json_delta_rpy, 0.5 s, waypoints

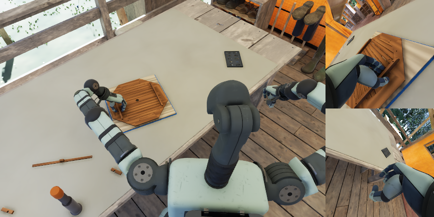R 501 -288 152, 0 1 -100, 98 17 0, 17, tips 14 19 91, 14 60 91, 6 37 62, -8 34 55. L 522 423 29, -11 -1 -99, -34 94 3, 22, tips 12 -22 104, 18 -56 105, 3 -57 105, -10 -57 102. Base. Camera -213 113 994, 61 7 -79, 6 -100 -4

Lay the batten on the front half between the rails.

{"right": {"position": {"x": 0.6, "y": 0.2, "z": -0.3}, "grip": 0.22, "thumb": {"thumb_x": -0.2, "thumb_y": -0.2, "thumb_z": 0.0}, "index": {"index_x": 0.0, "index_y": 0.1, "index_z": 0.0}, "middle": {"middle_x": 0.0, "middle_y": 0.3, "middle_z": -0.7}, "ring": {"ring_x": 0.0, "ring_y": -0.5, "ring_z": 0.4}}, "left": {"position": {"x": -11.0, "y": 7.7, "z": 30.9}, "rotation": {"roll": 0.3, "pitch": 0.0, "yaw": 2.9}, "grip": 0.27, "thumb": {"thumb_x": -0.1, "thumb_y": -0.2, "thumb_z": 0.0}, "index": {"index_x": 0.0, "index_y": 0.1, "index_z": 0.0}, "middle": {"middle_x": 0.7, "middle_y": 0.5, "middle_z": 0.4}, "ring": {"ring_x": -0.5, "ring_y": -0.3, "ring_z": 0.4}}, "base": {"forward": 0.2, "left": -0.1, "turn_left": 0.0}}
